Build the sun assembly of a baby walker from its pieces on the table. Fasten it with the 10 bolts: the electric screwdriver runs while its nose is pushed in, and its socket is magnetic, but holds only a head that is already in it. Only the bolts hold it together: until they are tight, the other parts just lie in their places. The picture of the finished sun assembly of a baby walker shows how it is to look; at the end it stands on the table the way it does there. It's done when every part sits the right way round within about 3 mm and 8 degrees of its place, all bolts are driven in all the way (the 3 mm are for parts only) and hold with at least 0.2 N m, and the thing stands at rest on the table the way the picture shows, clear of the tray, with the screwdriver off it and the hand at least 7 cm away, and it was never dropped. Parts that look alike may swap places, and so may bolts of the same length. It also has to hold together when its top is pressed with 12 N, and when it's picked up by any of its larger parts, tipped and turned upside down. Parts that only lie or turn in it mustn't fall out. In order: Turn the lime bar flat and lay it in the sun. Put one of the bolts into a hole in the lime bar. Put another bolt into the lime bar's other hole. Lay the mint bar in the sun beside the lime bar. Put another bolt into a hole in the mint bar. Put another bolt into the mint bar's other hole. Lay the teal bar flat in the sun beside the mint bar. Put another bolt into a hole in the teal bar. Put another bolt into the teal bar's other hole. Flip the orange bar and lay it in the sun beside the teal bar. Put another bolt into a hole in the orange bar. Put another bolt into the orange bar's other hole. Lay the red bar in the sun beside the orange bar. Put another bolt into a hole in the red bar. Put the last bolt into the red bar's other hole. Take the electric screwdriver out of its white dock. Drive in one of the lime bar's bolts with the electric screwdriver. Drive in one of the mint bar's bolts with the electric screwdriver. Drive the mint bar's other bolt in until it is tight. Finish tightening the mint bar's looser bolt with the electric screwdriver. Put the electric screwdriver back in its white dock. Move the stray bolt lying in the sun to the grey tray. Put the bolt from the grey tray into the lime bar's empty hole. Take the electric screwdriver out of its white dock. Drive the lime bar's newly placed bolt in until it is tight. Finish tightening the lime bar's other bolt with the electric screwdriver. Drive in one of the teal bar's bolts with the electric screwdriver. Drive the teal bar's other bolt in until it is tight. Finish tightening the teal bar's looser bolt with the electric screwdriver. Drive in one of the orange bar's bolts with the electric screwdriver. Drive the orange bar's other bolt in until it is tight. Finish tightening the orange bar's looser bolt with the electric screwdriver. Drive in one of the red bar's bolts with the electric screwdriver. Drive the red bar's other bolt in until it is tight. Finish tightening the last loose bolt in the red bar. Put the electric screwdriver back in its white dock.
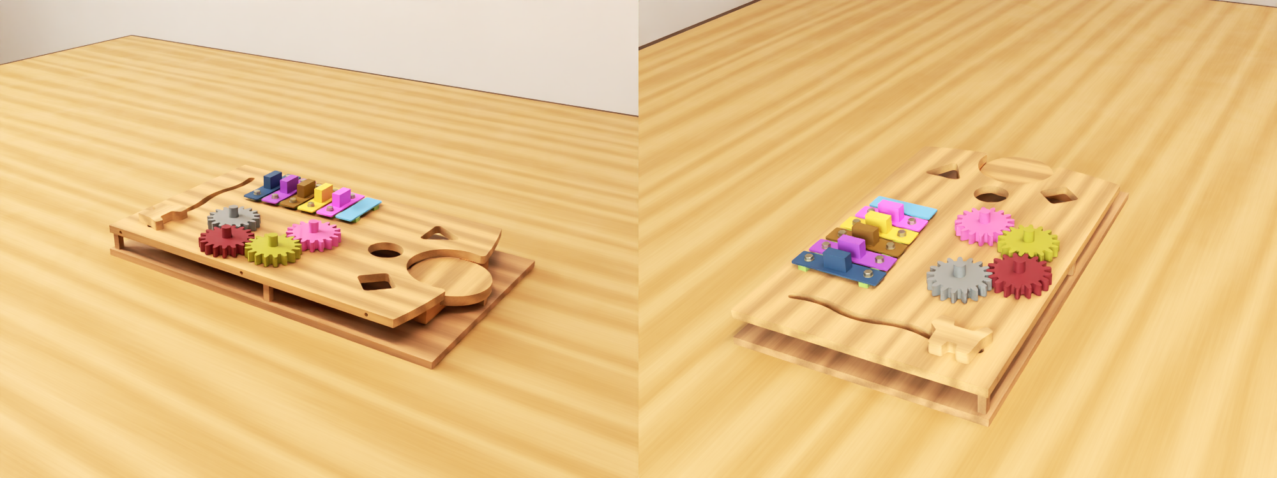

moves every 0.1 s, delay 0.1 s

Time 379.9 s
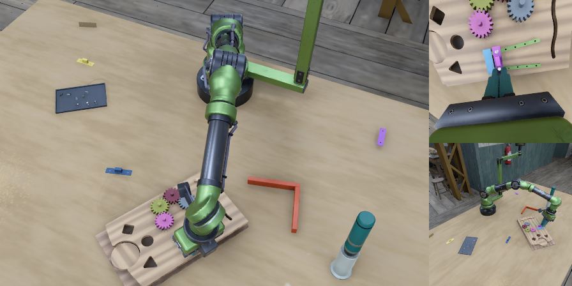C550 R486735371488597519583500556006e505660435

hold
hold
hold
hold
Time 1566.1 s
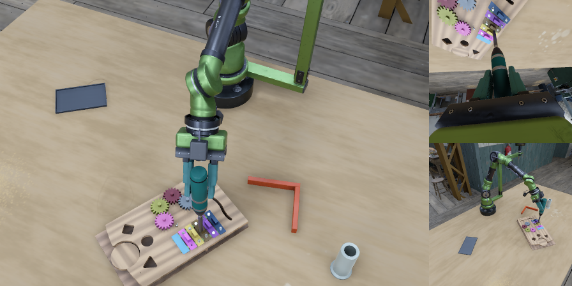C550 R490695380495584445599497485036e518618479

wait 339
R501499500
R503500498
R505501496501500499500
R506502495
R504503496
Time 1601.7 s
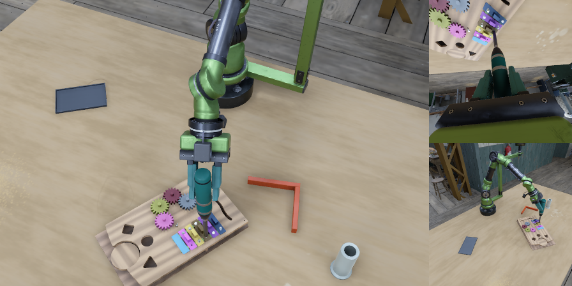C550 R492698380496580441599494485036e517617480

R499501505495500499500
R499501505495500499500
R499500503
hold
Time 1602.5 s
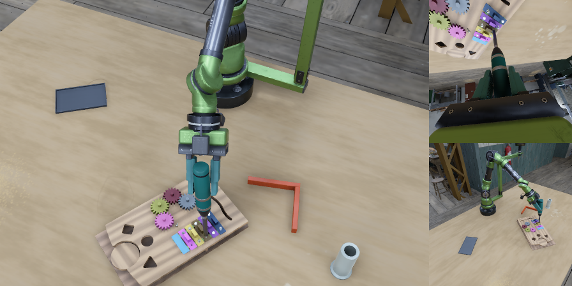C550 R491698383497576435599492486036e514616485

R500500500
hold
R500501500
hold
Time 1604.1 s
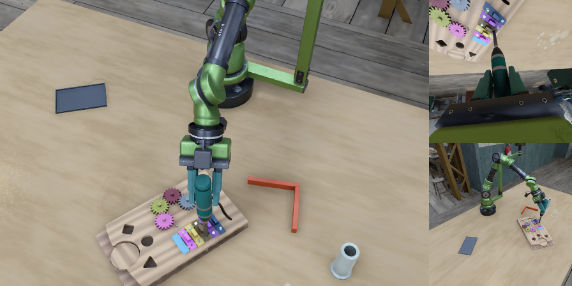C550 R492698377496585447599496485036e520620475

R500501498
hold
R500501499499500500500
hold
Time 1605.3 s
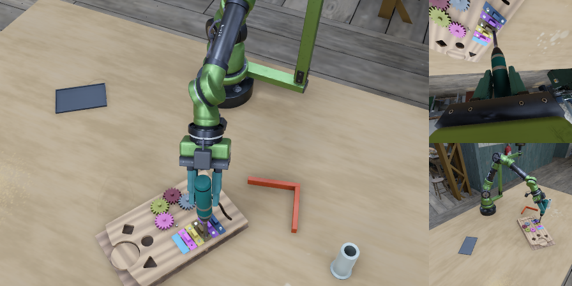C550 R492698377496585447599496485036e520620475

hold
hold
hold
hold
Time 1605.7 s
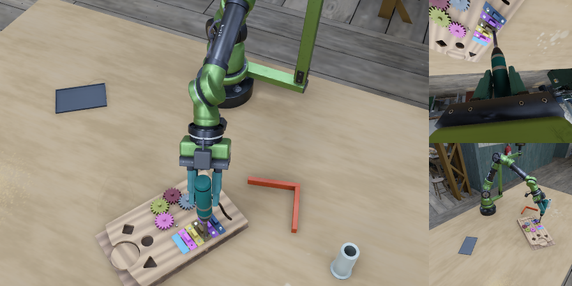C550 R492698377496585447599496485036e520620475

hold
hold
hold
hold
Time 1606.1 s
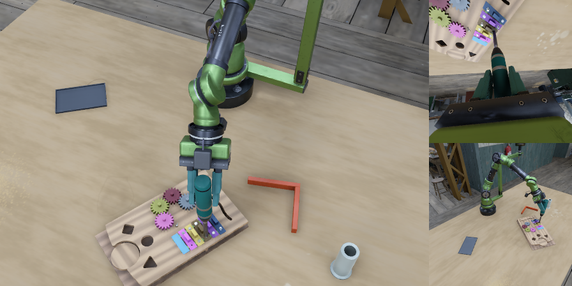C550 R492698377496585447599496485036e520620475

hold
hold
hold
hold
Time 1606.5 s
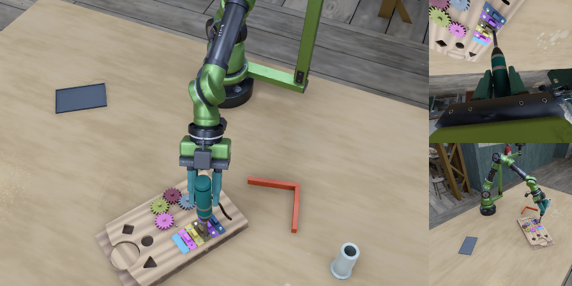C550 R492698377496585447599496485036e520620475

hold
hold
hold
hold
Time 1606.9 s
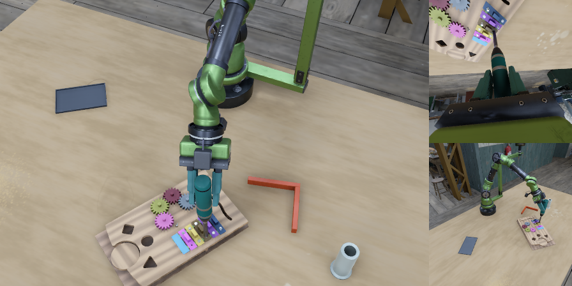C550 R492698377496585447599496485036e520620475

hold
hold
hold
hold
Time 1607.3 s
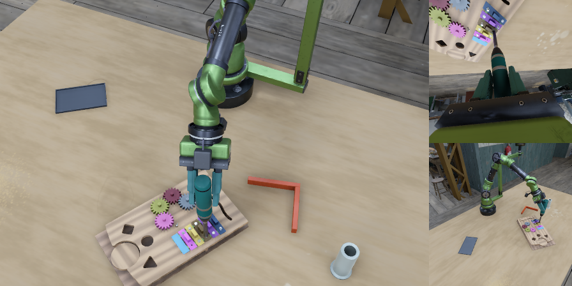C550 R492698377496585447599496485036e520620475

hold
hold
hold
hold
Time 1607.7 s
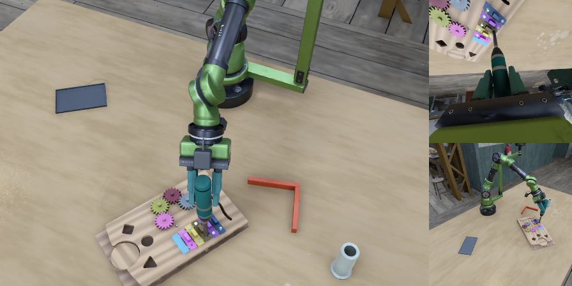C550 R492698377496585447599496485036e520620475

hold
hold
hold
hold
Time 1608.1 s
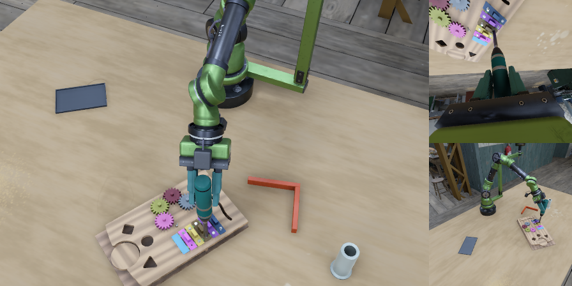C550 R492698377496585447599496485036e520620475

hold
hold
hold
hold
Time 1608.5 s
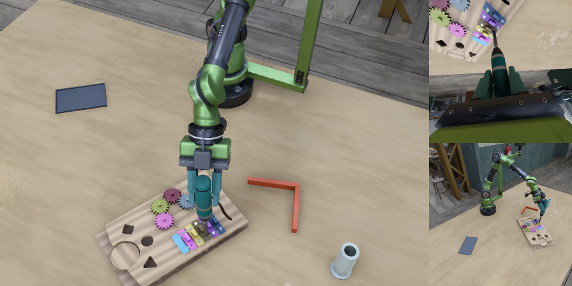C550 R492698377496585447599496485036e520620475

hold
hold
hold
hold
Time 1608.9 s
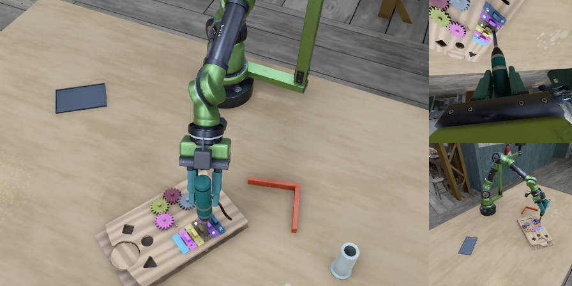C550 R492698377496585447599496485036e520620475

hold
hold
hold
hold
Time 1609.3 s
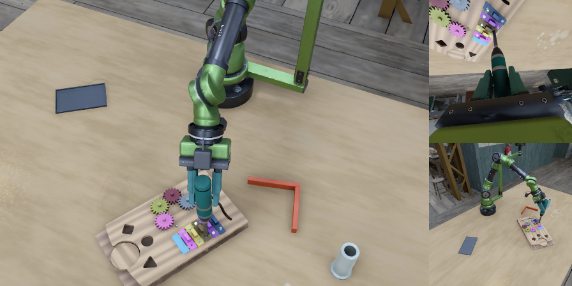C550 R492698377496585447599496485036e520620475

hold
hold
hold
hold
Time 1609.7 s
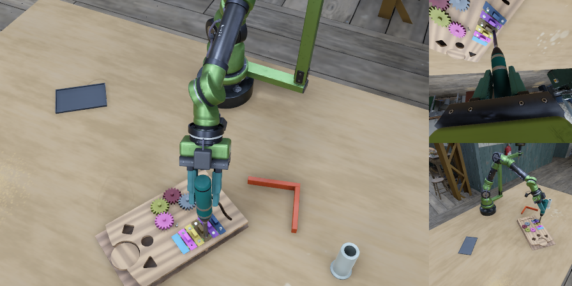C550 R492698377496585447599496485036e520620475

hold
hold
hold
hold
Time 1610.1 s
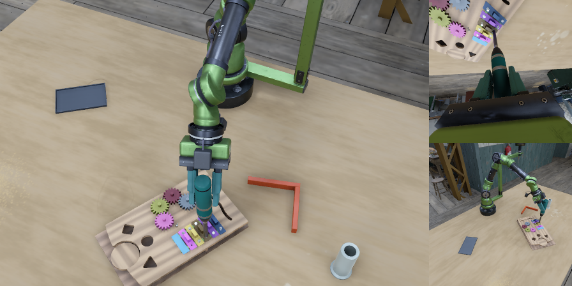C550 R492698377496585447599496485036e520620475

hold
hold
hold
hold
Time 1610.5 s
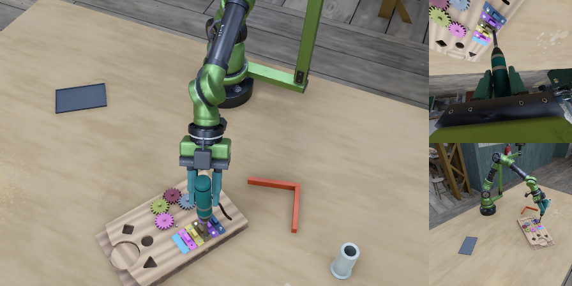C550 R492698377496585447599496485036e520620475

hold
hold
hold
hold
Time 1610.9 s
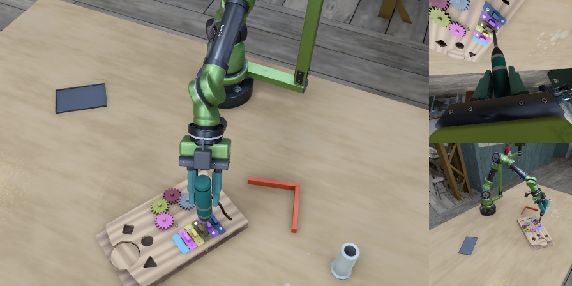C550 R492698377496585447599496485036e520620475

hold
hold
hold
hold
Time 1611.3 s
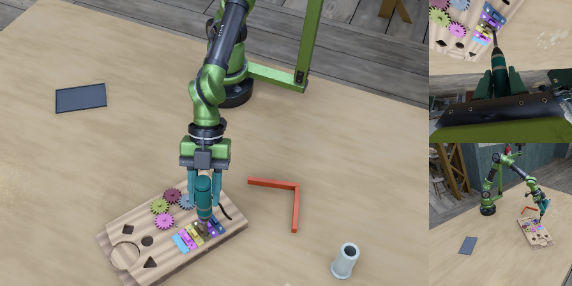C550 R492698377496585447599496485036e520620475

hold
hold
hold
hold
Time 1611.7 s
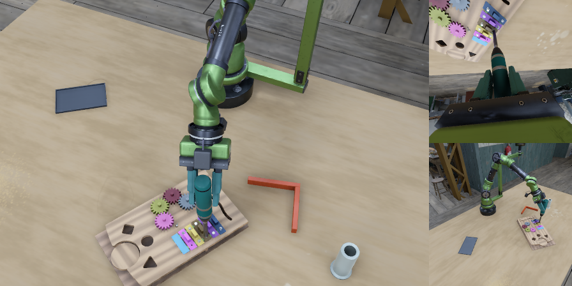C550 R492698377496585447599496485036e520620475

hold
hold
hold
hold
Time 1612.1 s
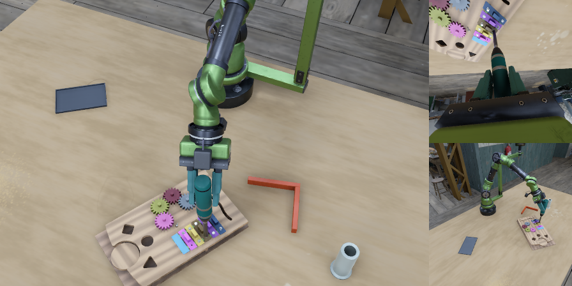C550 R492698377496585447599496485036e520620475

hold
hold
hold
hold
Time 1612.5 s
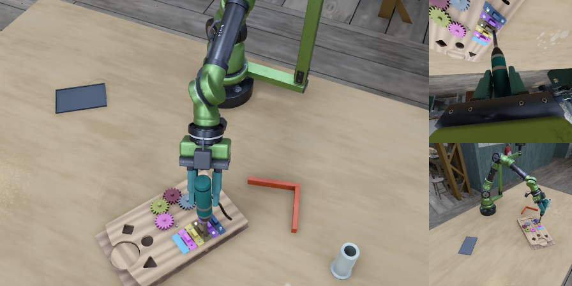C550 R492698377496585447599496485036e520620475

hold
hold
hold
hold
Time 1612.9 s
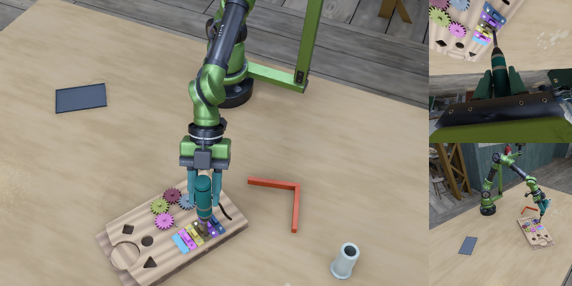C550 R492698377496585447599496485036e520620475

hold
hold
hold
hold
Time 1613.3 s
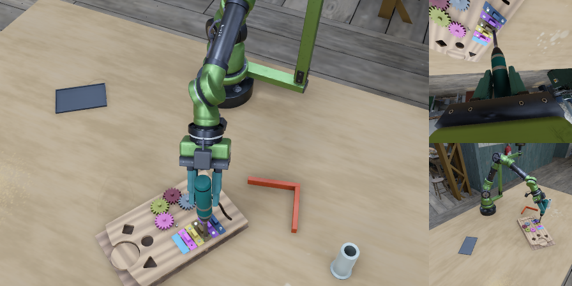C550 R492698377496585447599496485036e520620475

hold
hold
hold
hold
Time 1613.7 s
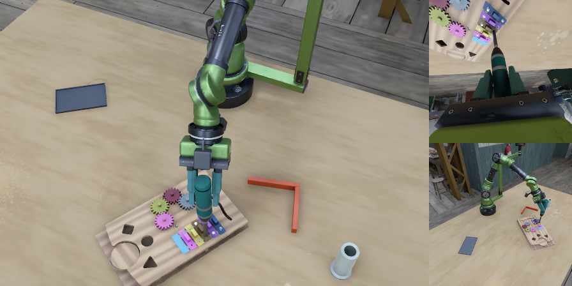C550 R492698377496585447599496485036e520620475

hold
hold
hold
hold
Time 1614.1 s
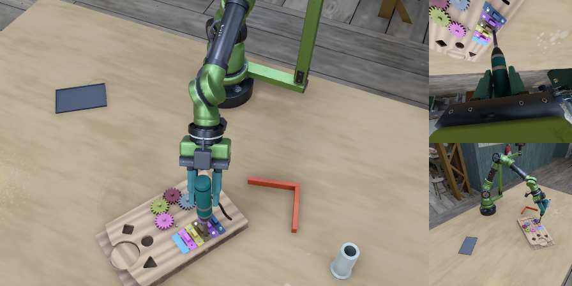C550 R492698377496585447599496485036e520620475

hold
hold
hold
hold
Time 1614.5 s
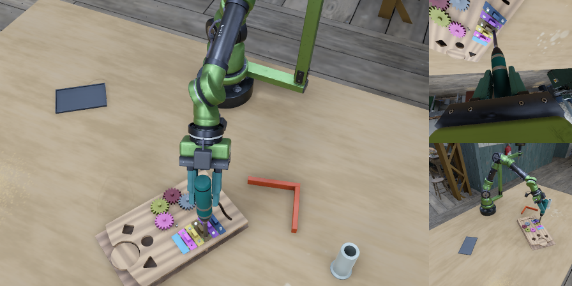C550 R492698377496585447599496485036e520620475

hold
hold
hold
hold
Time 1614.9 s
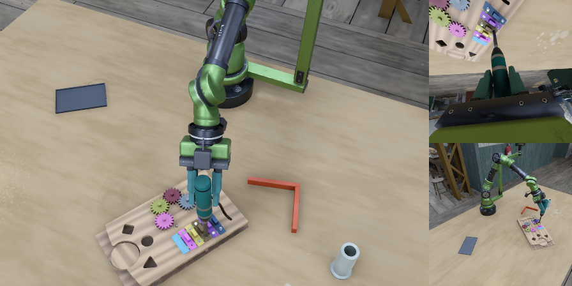C550 R492698377496585447599496485036e520620475

hold
hold
hold
hold
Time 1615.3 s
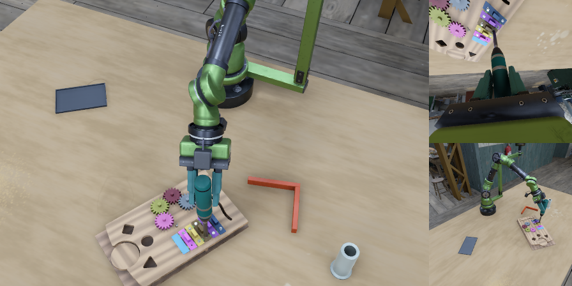C550 R492698377496585447599496485036e520620475

hold
hold
hold
hold
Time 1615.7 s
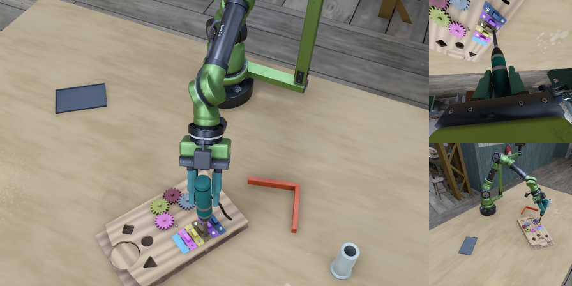C550 R492698377496585447599496485036e520620475

hold
hold
hold
hold
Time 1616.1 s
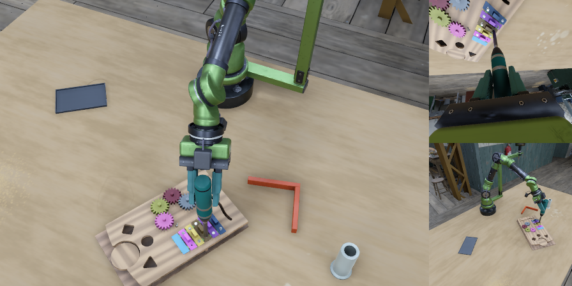C550 R492698377496585447599496485036e520620475

hold
hold
hold
hold
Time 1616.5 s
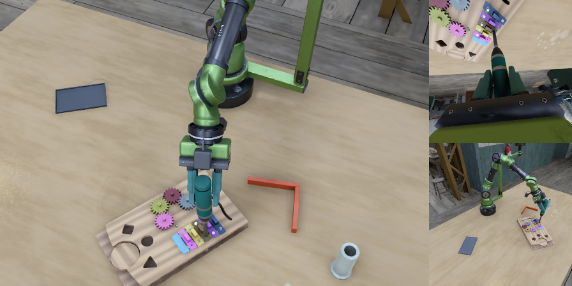C550 R492698377496585447599496485036e520620475

hold
hold
hold
hold
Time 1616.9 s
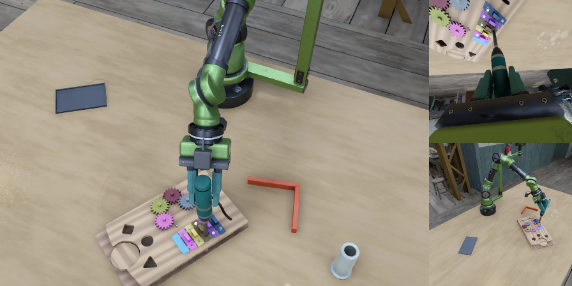C550 R492698377496585447599496485036e520620475

hold
hold
hold
hold
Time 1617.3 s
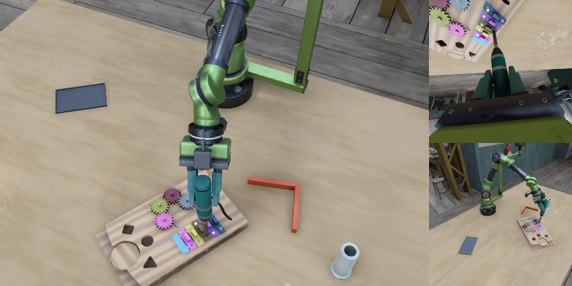C550 R492698377496585447599496485036e520620475

hold
hold
hold
hold
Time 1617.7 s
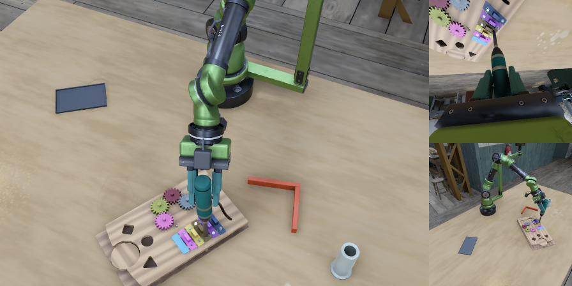C550 R492698377496585447599496485036e520620475

hold
hold
hold
hold
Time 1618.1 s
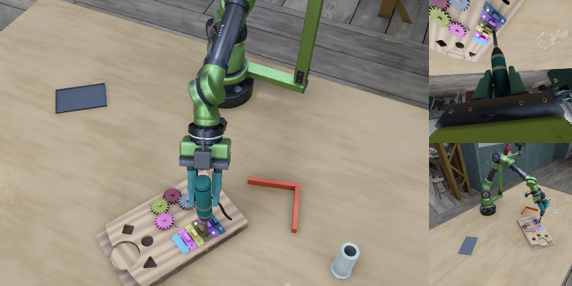C550 R492698377496585447599496485036e520620475

hold
hold
hold
hold
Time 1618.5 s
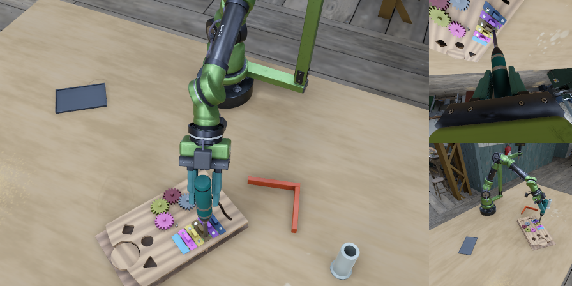C550 R492698377496585447599496485036e520620475

hold
hold
hold
hold
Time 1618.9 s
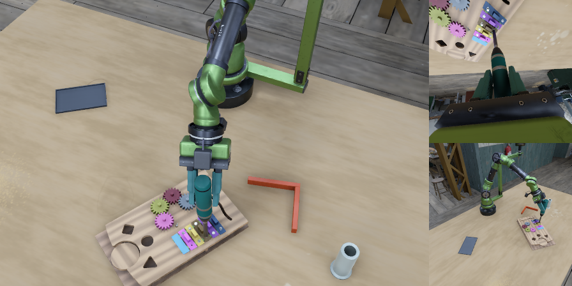C550 R492698377496585447599496485036e520620475

hold
hold
hold
hold
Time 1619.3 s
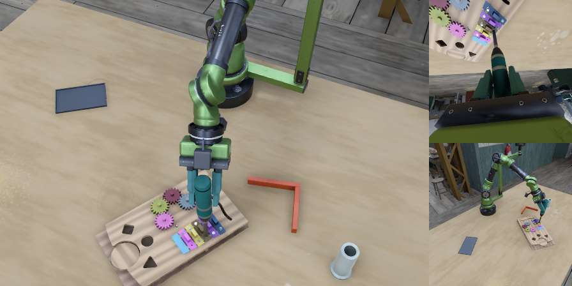C550 R492698377496585447599496485036e520620475

hold
hold
hold
hold
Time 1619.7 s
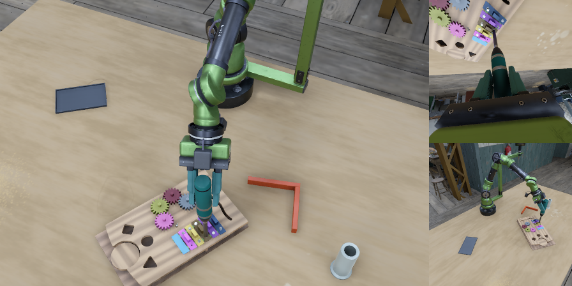C550 R492698377496585447599496485036e520620475

hold
hold
hold
hold
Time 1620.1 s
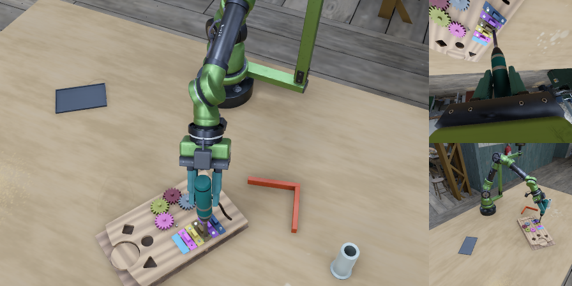C550 R492698377496585447599496485036e520620475

hold
hold
hold
hold
hold
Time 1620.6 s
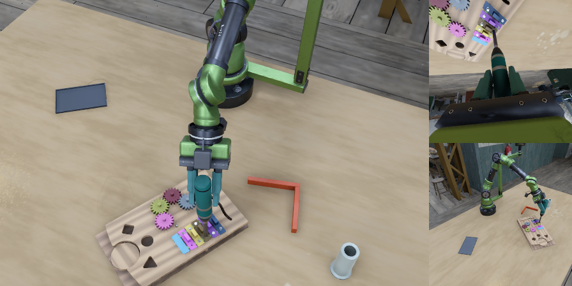C550 R492698377496585447599496485036e520620475

hold
hold
hold
hold
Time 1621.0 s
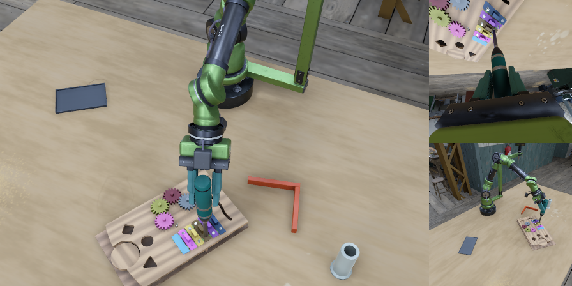C550 R492698377496585447599496485036e520620475

hold
hold
hold
hold
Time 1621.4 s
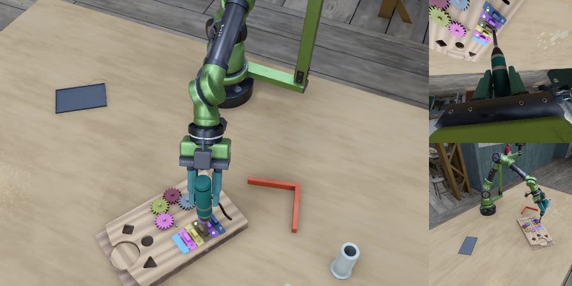C550 R492698377496585447599496485036e520620475

hold
hold
hold
hold
